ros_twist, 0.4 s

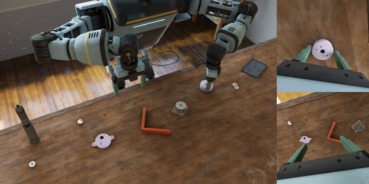R 451 -234 982, 0 0 -100, 0 100 0, 110. L 421 230 787, 1 -2 -100, -81 59 -1, 76. Base. Camera 1136 -537 1727, -62 31 -72, 44 90 1

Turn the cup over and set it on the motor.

right_twist: {linear: {x: 0.000, y: 0.000, z: 0.000}, angular: {x: 0.00, y: 0.00, z: 0.00}}
right_gripper: {position: 0.110}
left_twist: {linear: {x: 0.000, y: 0.000, z: -0.012}, angular: {x: 0.00, y: 0.00, z: 0.00}}
left_gripper: {position: 0.076}
cmd_vel: {linear: {x: 0.000, y: 0.000}, angular: {z: 0.000}}
